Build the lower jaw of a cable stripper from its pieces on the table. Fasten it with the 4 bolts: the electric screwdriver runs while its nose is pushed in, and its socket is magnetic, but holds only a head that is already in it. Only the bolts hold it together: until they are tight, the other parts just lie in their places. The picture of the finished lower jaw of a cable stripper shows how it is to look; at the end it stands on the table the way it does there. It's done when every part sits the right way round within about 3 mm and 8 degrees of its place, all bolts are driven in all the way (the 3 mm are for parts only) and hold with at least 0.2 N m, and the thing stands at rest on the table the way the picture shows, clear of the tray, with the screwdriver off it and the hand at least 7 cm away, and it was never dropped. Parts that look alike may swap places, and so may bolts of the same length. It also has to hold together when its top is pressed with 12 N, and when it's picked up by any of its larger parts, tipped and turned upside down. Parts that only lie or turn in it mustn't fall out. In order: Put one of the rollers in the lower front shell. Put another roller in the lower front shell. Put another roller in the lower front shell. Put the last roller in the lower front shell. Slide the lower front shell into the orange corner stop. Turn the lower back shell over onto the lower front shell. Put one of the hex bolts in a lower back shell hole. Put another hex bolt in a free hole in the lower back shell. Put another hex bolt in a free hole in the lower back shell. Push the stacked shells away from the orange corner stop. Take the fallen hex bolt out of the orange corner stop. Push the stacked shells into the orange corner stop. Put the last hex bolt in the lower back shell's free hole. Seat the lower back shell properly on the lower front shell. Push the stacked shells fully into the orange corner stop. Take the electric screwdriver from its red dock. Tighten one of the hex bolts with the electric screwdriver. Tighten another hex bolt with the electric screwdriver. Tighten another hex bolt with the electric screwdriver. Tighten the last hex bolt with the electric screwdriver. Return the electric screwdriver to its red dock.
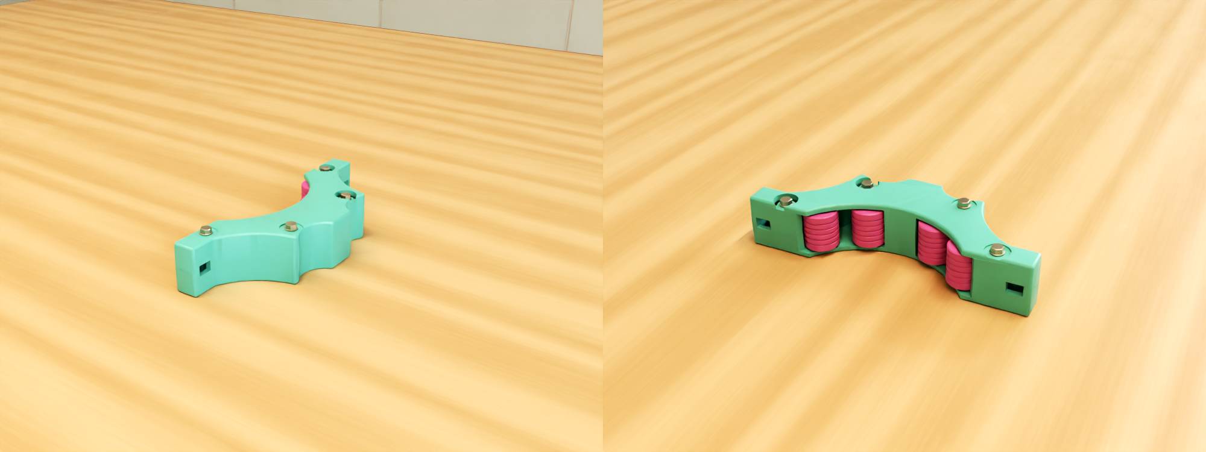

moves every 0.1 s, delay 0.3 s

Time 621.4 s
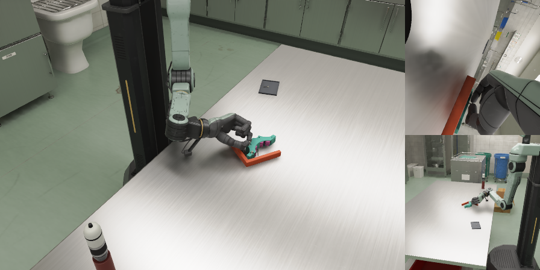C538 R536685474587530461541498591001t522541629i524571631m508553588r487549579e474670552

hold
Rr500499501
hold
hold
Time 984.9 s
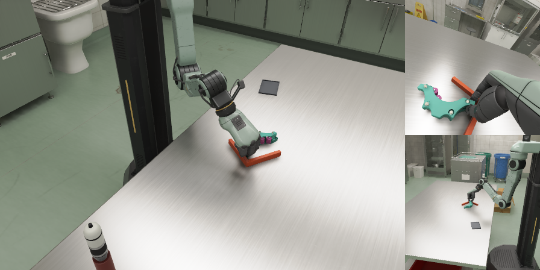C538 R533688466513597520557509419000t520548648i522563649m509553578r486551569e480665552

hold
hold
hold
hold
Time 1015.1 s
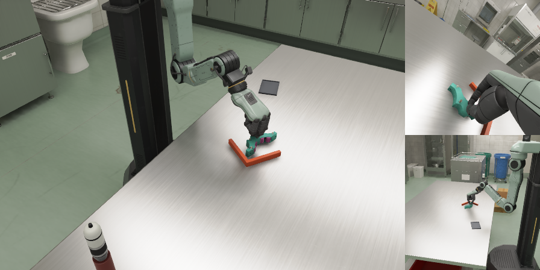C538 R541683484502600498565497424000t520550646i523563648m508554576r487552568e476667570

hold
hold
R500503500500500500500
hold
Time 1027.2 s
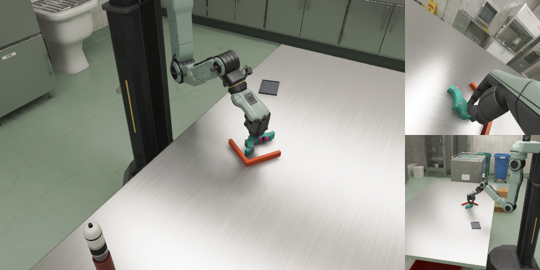C538 R541684484502600498565497424000t519550646i523563647m508554576r487552568e476667570

R500500500
R500500500
R501499500
hold
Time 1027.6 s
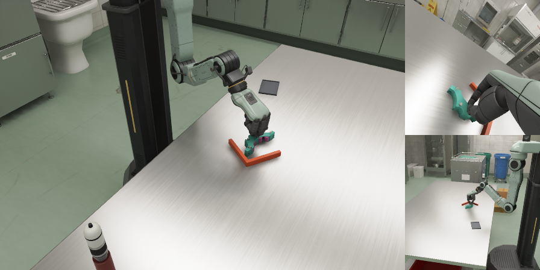C538 R541683484502600498565497424000t519550646i523563648m508554576r487552568e476667570

R500500500
hold
hold
hold
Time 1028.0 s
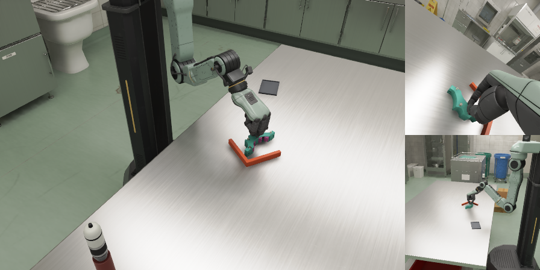C538 R541683484502600498565497424000t519550646i523563648m508554576r487552568e476667570

hold
hold
hold
hold
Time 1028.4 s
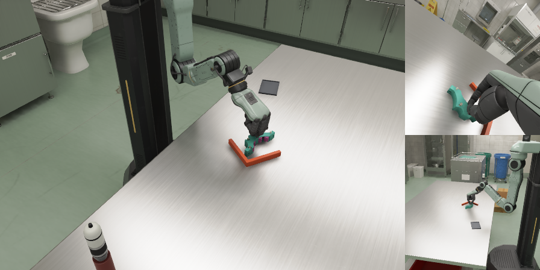C538 R541683484502600498565497424000t519550646i523563648m508554576r487552568e476667570

hold
hold
hold
hold
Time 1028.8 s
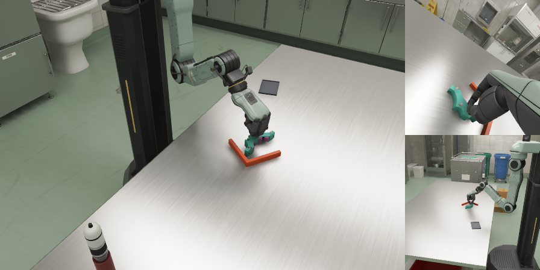C538 R541683484502600498565497424000t519550646i523563648m508554576r487552568e476667570

hold
hold
hold
hold
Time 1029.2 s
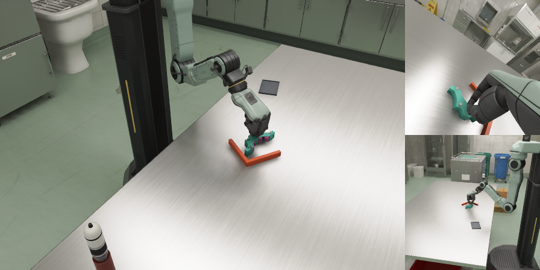C538 R541683484502600498565497424000t519550646i523563648m508554576r487552568e476667570

hold
hold
hold
hold
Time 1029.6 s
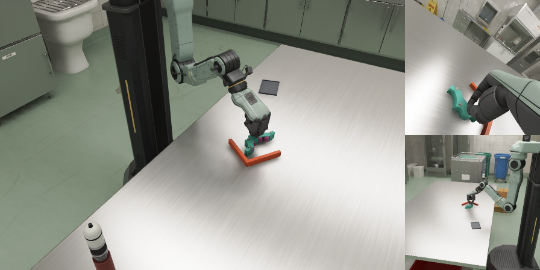C538 R541683484502600498565497424000t519550646i523563648m508554576r487552568e476667570

hold
hold
hold
hold
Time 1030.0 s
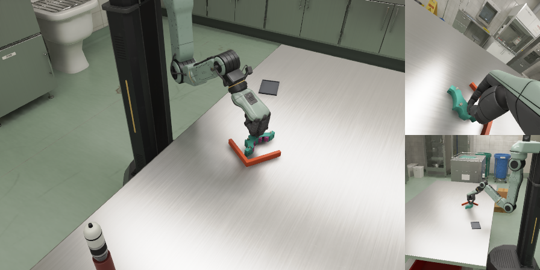C538 R541683484502600498565497424000t519550646i523563648m508554576r487552568e476667570

hold
hold
hold
hold
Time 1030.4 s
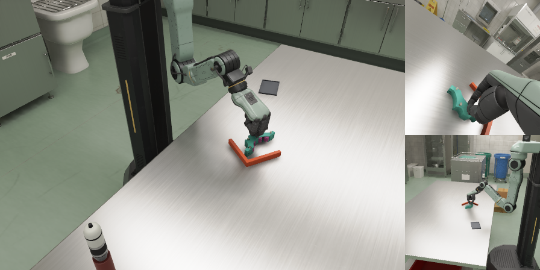C538 R541683484502600498565497424000t519550646i523563648m508554576r487552568e476667570

hold
hold
hold
hold
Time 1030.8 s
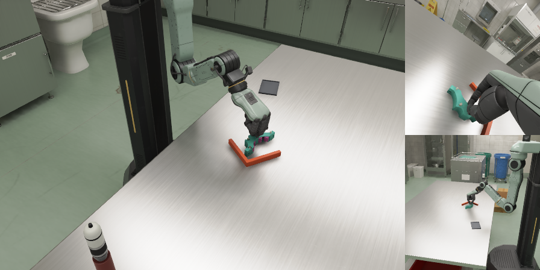C538 R541683484502600498565497424000t519550646i523563648m508554576r487552568e476667570

hold
hold
hold
hold
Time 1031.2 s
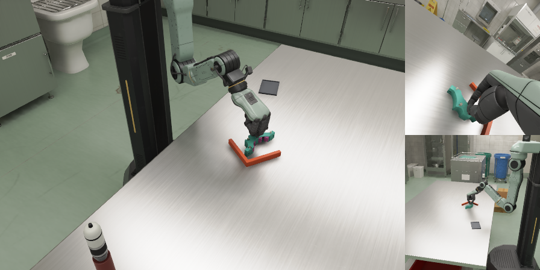C538 R541683484502600498565497424000t519550646i523563648m508554576r487552568e476667570

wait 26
R500499500
R500498500
R500498500
R500495500
R500491500
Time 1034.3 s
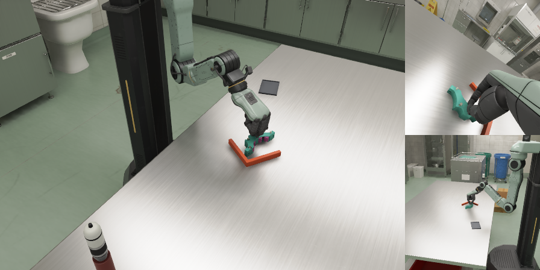C538 R541683484502600498565497424000t519550646i523563648m508554576r487552568e476667570

R500486500
R500481500
R500480500
R500484500
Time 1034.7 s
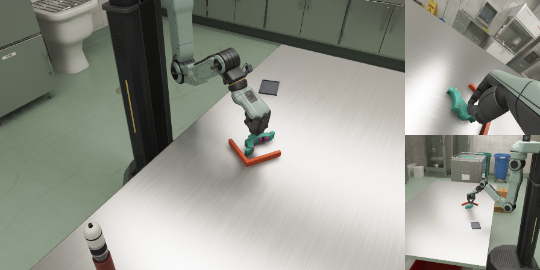C538 R541680484502600498565497424000t519550646i523563648m508554576r487552568e477667568

R500491500
hold
R500499500
hold
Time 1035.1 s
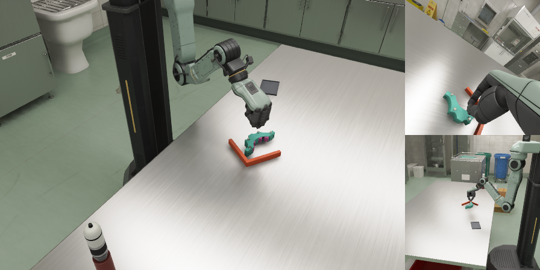C538 R541673484502600498565497424000t519550646i523563648m508554576r487552568e479667564

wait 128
Rt502503500i500500501
Rt506511496i500509503m500499500
Rt515526486i504540504m500497501r500498500
Rt518531478i509552500m499496501r500496502
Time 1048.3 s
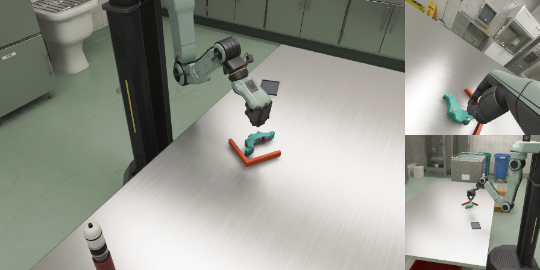C538 R541672484502600498565497424000t519551646i523563648m508554576r487552568e479667564

Rt513526478i512546496m499496501
Rt505517483i509529494r500496502
Rt502510489i506514496
Rt502505493i503507497
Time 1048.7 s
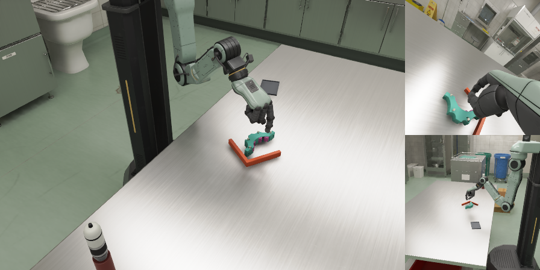C538 R541672484502600498565497424000t538582626i531616650m507550577r487548569e479667564

hold
hold
hold
R499499501500499501500
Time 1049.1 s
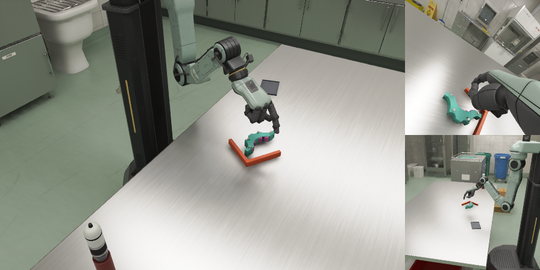C538 R541672484502600498565497424000t541593614i537631645m507549577r487545570e479667564

R497498501500497502500
R495497502499493503500
R493497503498490504500
R490497505498488506500
R488497506497486507500
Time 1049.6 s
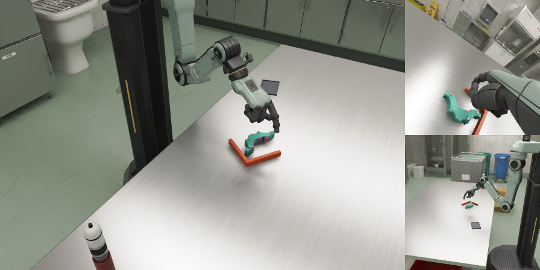C538 R540672485500600498568498427000t541593614i537632645m507549577r487545570e479667563

R488498507497484507500
R487500507497484507500
R487501506496485507500
R487503506496485507500
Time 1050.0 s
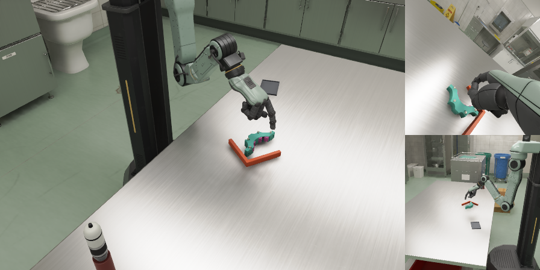C538 R535670487492599492581502442000t541593614i537632645m507549577r487545570e479667563

R486505507496484506500
R486507507495484506500
R487509506495485505500
R487510506495486505500
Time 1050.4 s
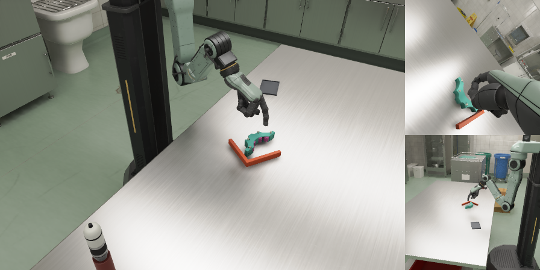C538 R529671489485597483593508463000t541593614i537632645m507549577r487545570e477667565

R489511506495487504500
R492512505496490503500
R495510503498494502500
R497508501499497501500
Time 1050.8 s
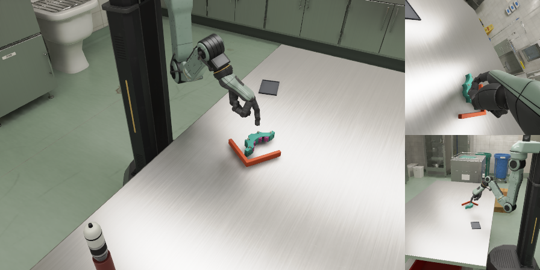C538 R522675491483594471598513484000t541593614i537632645m507549577r487545570e474667572

R499505500
hold
hold
hold
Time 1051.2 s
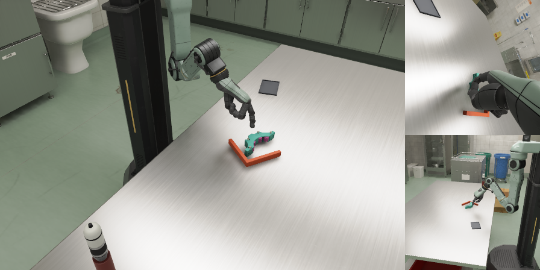C538 R521679492484593467599514492000t541593614i537632645m507549577r487545570e473667575

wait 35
R500502500
R501505498
R501510497
R501514496500499501500
R500514495
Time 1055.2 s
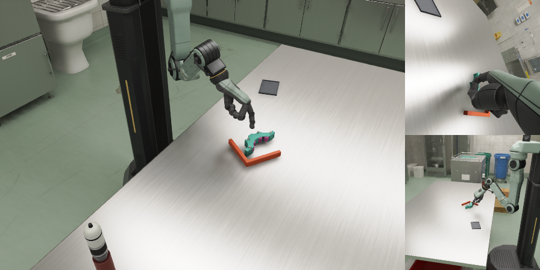C538 R521680492484593467599515492000t541593614i537632645m507549577r487545570e473667575

R501512495
R501508496
R500503496
R500500494
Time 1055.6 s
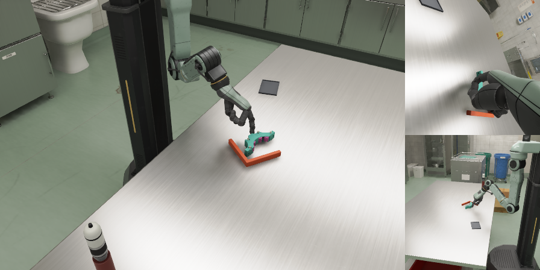C538 R521686490483593467599516493000t541593614i537632645m507549577r487545570e473667576

R500500494
R500500494
R500500494
R500500494
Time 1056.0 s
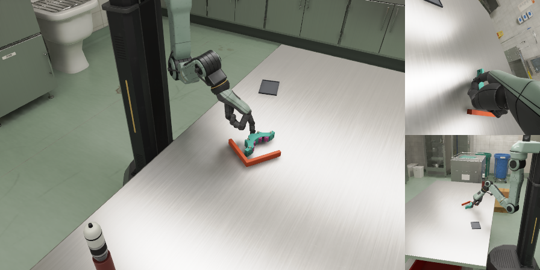C538 R521687488483593467599515493000t541593614i537632645m507549577r487545570e473667575

R500499495
R500500495
R500500495i499500500
R500500494
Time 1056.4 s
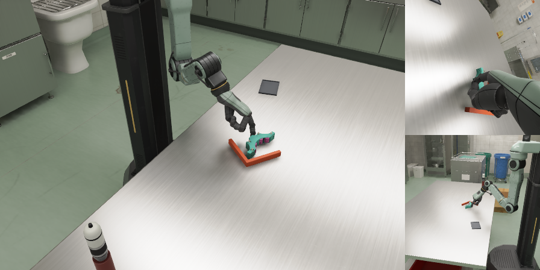C538 R521687485483593467599515493000t541593614i537632645m507549577r487545570e474667572

R500500494
R500499497
R499497500
R499491502
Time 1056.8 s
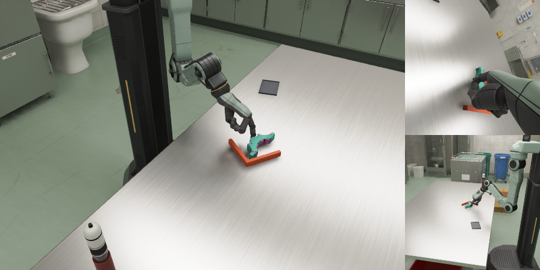C538 R521687483483593467599515493000t541593614i537632645m507549577r487545570e475667570

R499484503
R499478505
R499474505
R499476504
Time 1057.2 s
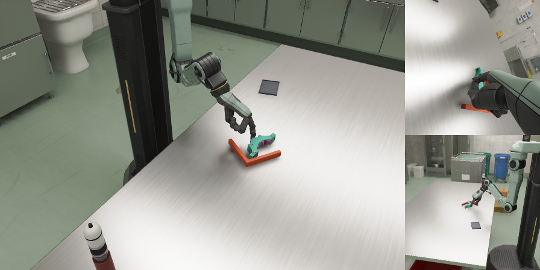C538 R521684483483593467599515493000t541593614i537632645m507549577r487545570e475667569

R498482503
R499490501
R499496500
R500499500
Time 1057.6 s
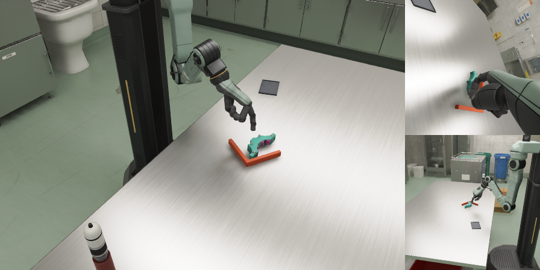C538 R520674485483593466599515493000t541593614i537632645m507549577r487545570e477667565

hold
hold
hold
hold
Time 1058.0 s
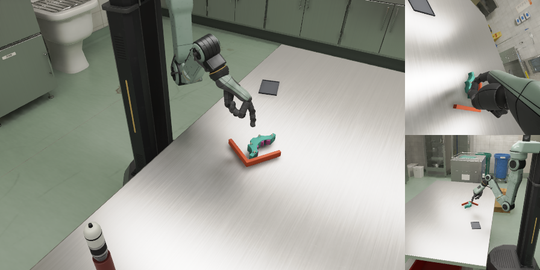C538 R520672485483593467599515493000t541593614i537632645m507549577r487545570e477667564

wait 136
R504500502500502500500
R510501504500503500500
R519503508500506501500
R527505512501509503500
R533506515501510503500
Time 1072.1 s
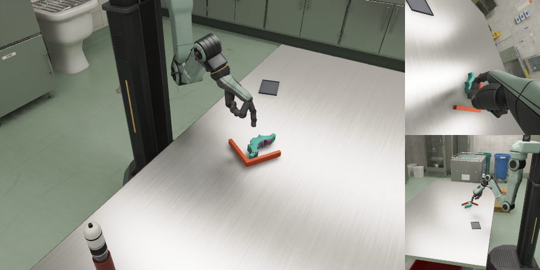C538 R522672486482593467598515491000t541593614i537632645m507549577r487545570e477667564

R536506516500511502500
R533507515500510502500
R527507512501508501500
R518506508501506500500
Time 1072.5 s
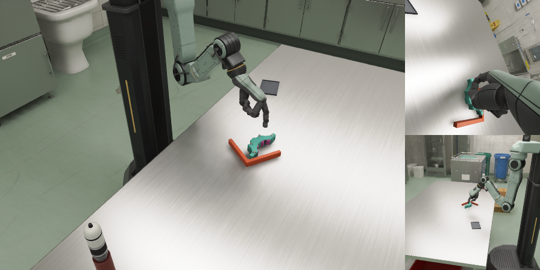C538 R533674491474592471595520478000t541593614i537632645m507549577r487545570e479667565

R510505504500503500500
R504503501
hold
hold
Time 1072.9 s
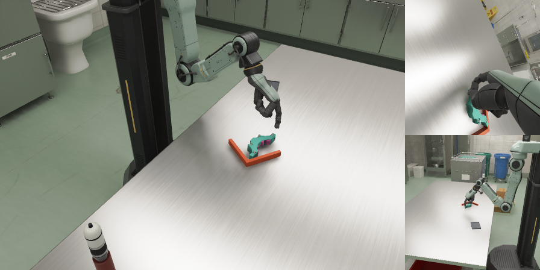C538 R544678496468591475592522467000t541593614i537632645m507549577r487545570e482667565

hold
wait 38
R500502500
R499505499
R498509497
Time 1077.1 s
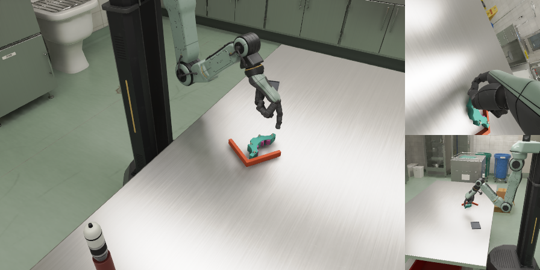C538 R544678496469592475592522467000t541593614i537632645m507549577r487545570e482667565

R497514496
R496515495
R497513496
R497508496
